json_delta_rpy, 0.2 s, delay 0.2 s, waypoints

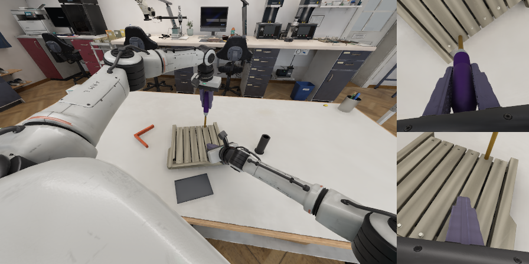R 525 288 804, 40 71 -58, 87 -49 0, 0. L 658 406 938, 23 8 -97, -27 96 2, 30. Base. Head 38 42. Camera 134 51 1310, 58 46 -67, 62 -78 0

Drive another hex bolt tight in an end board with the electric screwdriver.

{"right": {"position": {"x": 0.3, "y": -1.8, "z": -8.3}, "rotation": {"roll": -0.7, "pitch": 0.4, "yaw": -0.3}, "grip": 0.01}, "left": {"position": {"x": 0.5, "y": 0.7, "z": 9.6}, "rotation": {"roll": -0.5, "pitch": 0.2, "yaw": -0.1}, "grip": 0.16}, "head": {"pan": 0.2, "tilt": 0.0}}
